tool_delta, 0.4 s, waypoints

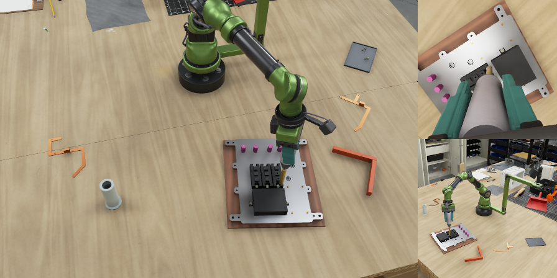R 211 827 589, 16 98 -6, -34 -1 -94, 38. Camera 1033, 0 79 61, 100 0 0

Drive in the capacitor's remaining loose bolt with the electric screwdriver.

R529532509500500499490
